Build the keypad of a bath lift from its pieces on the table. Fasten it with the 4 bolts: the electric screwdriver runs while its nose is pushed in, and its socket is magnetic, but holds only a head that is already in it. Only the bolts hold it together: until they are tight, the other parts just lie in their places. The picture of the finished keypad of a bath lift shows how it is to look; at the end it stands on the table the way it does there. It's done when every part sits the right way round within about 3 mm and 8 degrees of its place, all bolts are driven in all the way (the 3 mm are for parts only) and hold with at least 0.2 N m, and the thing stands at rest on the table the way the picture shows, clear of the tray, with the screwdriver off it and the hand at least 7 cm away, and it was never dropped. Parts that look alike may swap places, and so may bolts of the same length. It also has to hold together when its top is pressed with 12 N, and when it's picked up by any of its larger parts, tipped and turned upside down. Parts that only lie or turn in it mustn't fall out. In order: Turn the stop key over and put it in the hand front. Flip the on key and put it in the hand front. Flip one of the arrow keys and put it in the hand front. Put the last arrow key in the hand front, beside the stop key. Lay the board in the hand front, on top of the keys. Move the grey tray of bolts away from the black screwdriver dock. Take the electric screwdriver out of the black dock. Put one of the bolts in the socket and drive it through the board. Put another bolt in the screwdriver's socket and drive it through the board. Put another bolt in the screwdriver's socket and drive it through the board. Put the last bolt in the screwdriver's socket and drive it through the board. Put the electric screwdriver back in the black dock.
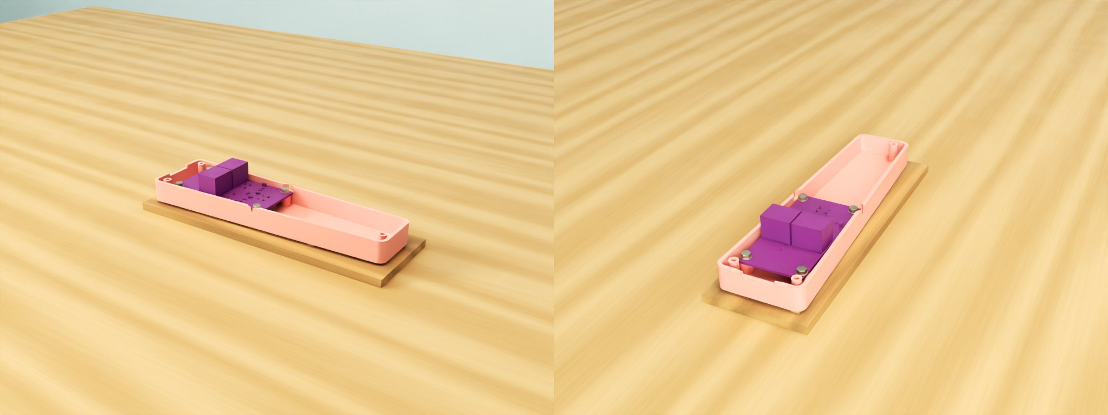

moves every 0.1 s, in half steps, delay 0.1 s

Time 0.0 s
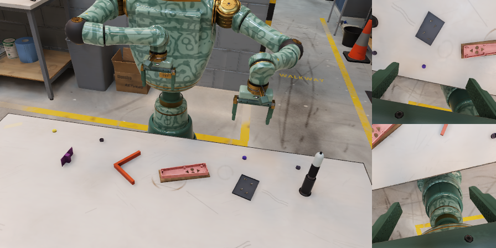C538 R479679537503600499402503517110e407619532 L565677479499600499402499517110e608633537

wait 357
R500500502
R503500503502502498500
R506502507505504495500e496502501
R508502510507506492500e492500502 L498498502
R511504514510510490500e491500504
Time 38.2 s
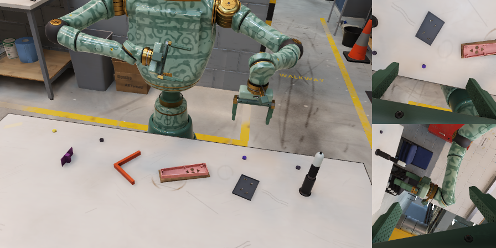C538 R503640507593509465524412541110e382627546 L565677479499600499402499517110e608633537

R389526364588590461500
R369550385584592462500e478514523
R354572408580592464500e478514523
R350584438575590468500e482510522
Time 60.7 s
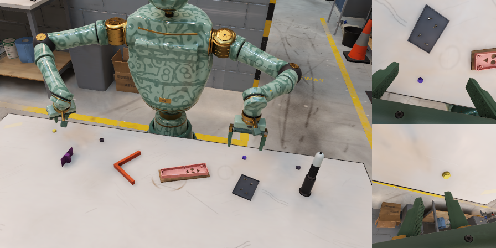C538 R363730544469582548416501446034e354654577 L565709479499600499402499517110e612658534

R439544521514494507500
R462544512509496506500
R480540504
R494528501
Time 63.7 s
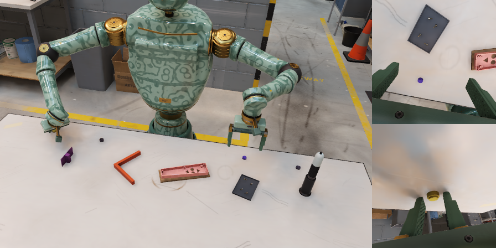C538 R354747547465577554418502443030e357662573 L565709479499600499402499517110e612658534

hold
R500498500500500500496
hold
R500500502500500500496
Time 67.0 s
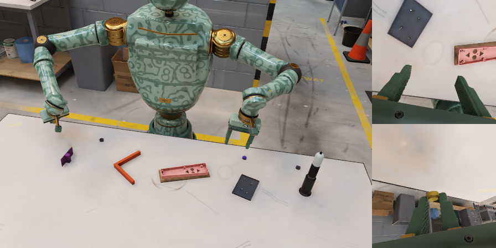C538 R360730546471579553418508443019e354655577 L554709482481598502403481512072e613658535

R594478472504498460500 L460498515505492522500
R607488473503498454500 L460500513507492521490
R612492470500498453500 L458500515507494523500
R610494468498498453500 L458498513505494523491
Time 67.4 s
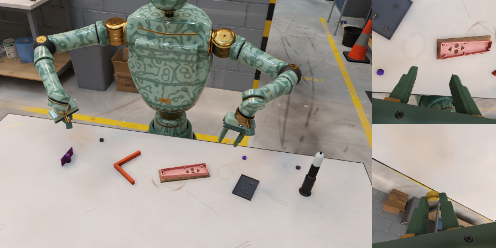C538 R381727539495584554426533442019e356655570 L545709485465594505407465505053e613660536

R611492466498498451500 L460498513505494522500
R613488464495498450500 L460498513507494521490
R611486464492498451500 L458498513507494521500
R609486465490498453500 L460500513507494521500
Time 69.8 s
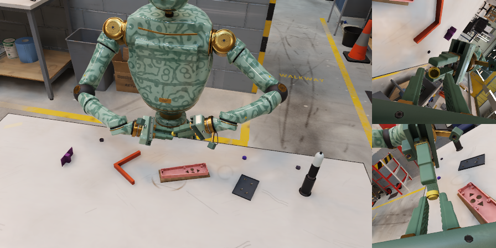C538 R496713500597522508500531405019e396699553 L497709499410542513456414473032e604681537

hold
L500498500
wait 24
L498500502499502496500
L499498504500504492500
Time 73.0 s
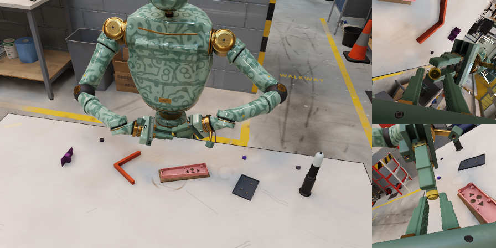C538 R496713500597522508500531405019e396699553 L496710500412546514452416474032e603681535

L496500501
hold
L498500502500502500496
hold
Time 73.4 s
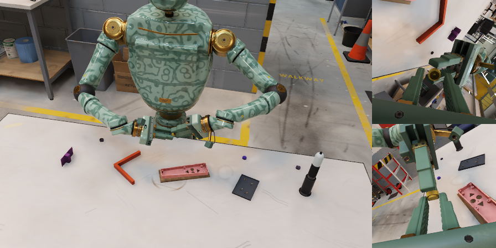C538 R496713500597522508500531405019e396699553 L496710500412546515452416474028e603681534

L500498500500500500496
L500498500
L500498500500500500496
hold
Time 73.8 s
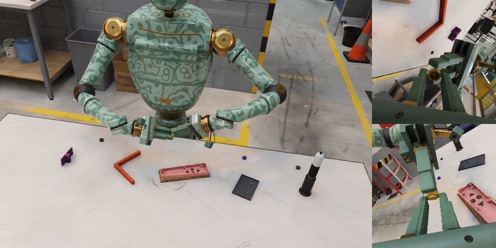C538 R496713500597522508500531405019e396699553 L495710500412546515452416474020e603681534

L500500502500500500496
hold
hold
hold
L500500500500500500496
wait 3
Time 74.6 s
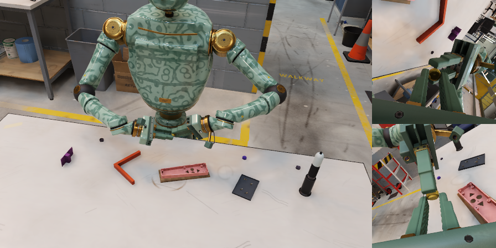C538 R496713500597522508500531405019e396699553 L495710500412546515452416474018e603681534

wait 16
R500498500500500500516
hold
hold
hold
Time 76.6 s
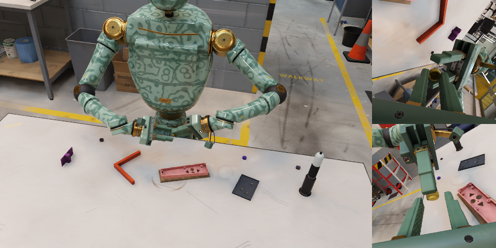C538 R496713500597522508500531405035e396699552 L495710500412546515452416474018e603681534

hold
R496500501
R494498499
R484496499
R469492500e477490505
R451492502 L502504498499500494500
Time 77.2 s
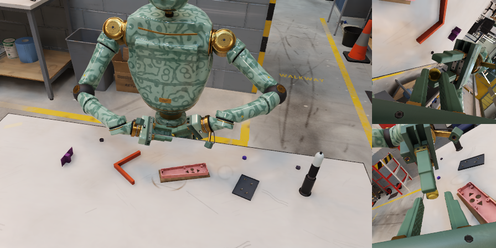C538 R493713500597522508500531405035e393698553 L496710500412546515452416474018e603681534

R438494505 L507510492497500486500
R428502517 L516522486494500473500
R425514530 L524530479494500460500
R419524542 L533538471492500451500
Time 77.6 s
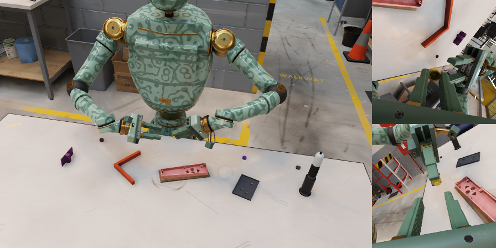C538 R480713502597522507500531405035e384697560 L498714497419558513441423476018e602678531

R414528549 L538542465490498443500
R417530550500498498500e450486562 L539544463489498441500
R420528548 L540542465489500441500
R433524541 L542540465489500441500
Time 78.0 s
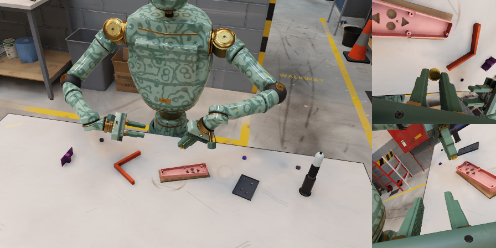C538 R462719512597522507500531405035e373694574 L506723490449585508415451480018e595672521

R451518531 L542540465489500441500
R473512516 L538538469489500447500
R489506506 L533540474490500455500
L523540483493500469500
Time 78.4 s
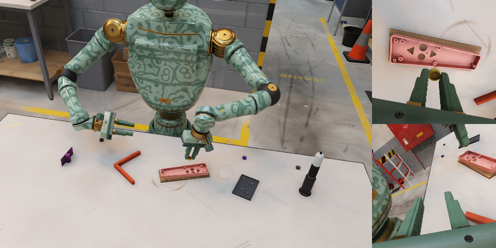C538 R453722517597522508501531405035e370693579 L514732483486599501403486482018e586670513

L512542489496500480500
L505536497498500490500
L502528502
L502516502
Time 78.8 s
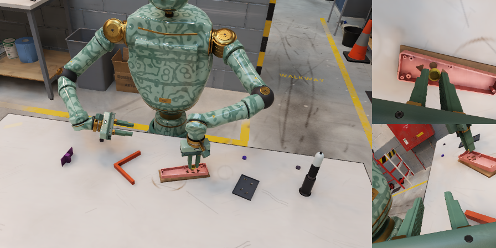C538 R453722517597522508501531405035e370693579 L517740481499600499402499482018e582672512

L500506502
L500502500
hold
hold
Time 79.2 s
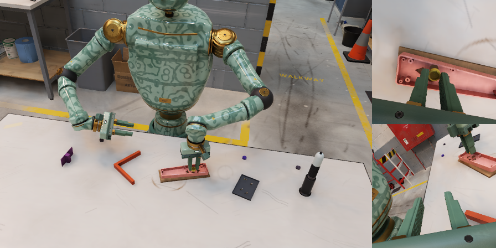C538 R453722517597522508501531405035e370693578 L517742481499600499402499482018e582673513

L500498502
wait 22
L500502500
L500504500
L502506500
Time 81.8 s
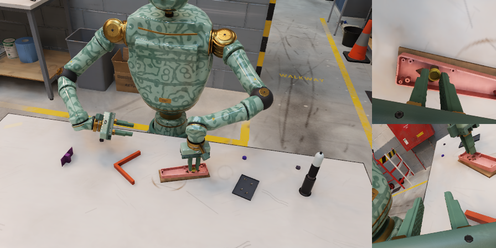C538 R453722517597522508501531405035e370693578 L517743481499600499402499482018e582673513

L502508500
L500508500
L498508502
L500506502
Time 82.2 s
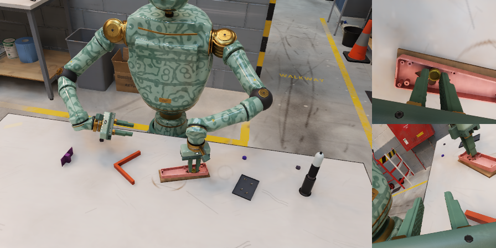C538 R453722517597522508501531405035e370693578 L517745481499600499402499482018e581674513

L500504502
L500504502
hold
L498502500
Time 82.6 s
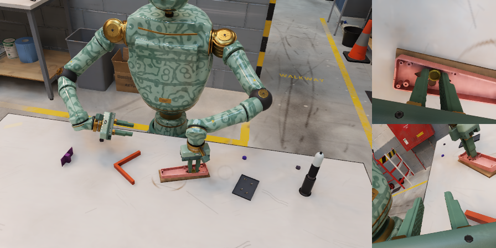C538 R453722517597522508501531405035e370693578 L517746481499600499402499482018e581675513

hold
L500500500
hold
L502500502
L503500503
hold
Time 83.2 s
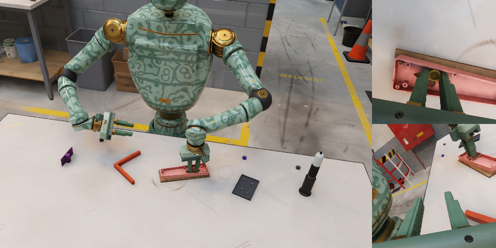C538 R453722517597522508501531405035e370693578 L517746481499600499402499482018e581675513

L498500502
L498500500
hold
L500502500
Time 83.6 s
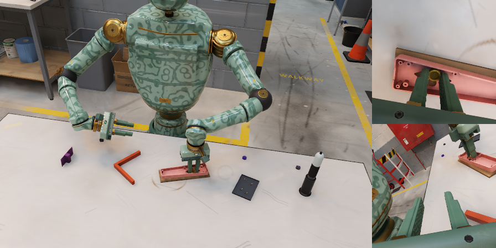C538 R453722517597522508501531405035e370693578 L517746481499600499402499482018e581675513

hold
L500504500
L500506500
L500500500
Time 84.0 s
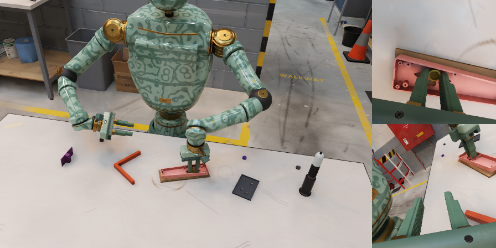C538 R453722517597522508501531405035e370693578 L517746481499600498402499482018e581675513

hold
hold
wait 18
L500498502
L500496500
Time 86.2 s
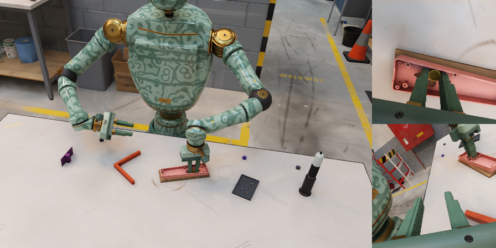C538 R453722517597522508501531405035e370693578 L517746481499600499402499482018e581675513

L500494500498498498500
L502496500489498496500
L502500500484500493500
hold
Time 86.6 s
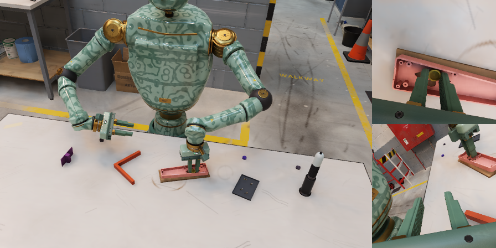C538 R453722517597522508501531405035e370693578 L518746480502600492402500482018e581675513

L500500502496500499500
hold
L500502500500500500500
hold
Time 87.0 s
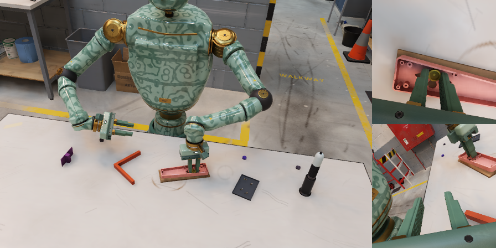C538 R453722517597522508501531405035e370693578 L518746480502600490402500482018e581675513

hold
L502500502
hold
L500500502
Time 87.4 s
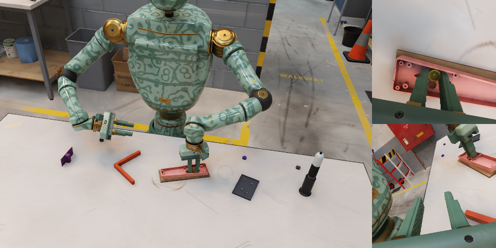C538 R453722517597522508501531405035e370693578 L518746480502600491402500482018e582675513

L498500500
hold
L500500498
L502502500
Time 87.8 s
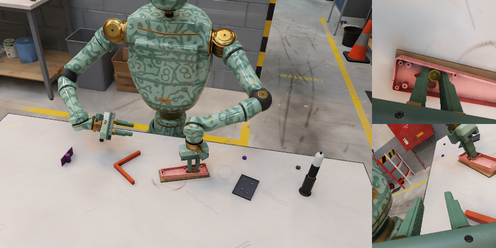C538 R453722517597522508501531405035e370693578 L517746480502600491402501482018e581675513

hold
L502502502
hold
L500502502
hold
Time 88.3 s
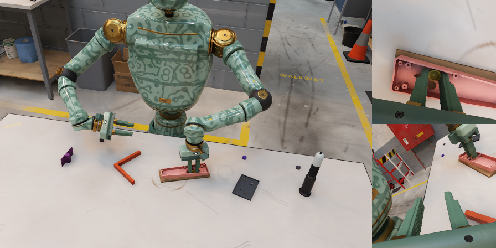C538 R453722517597522508501531405035e370693578 L518747480502600490402500482018e581676514

L500502502
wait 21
L500502502500500500515
L500502502500500500505
L500502500500500500496
L500502500500500500496
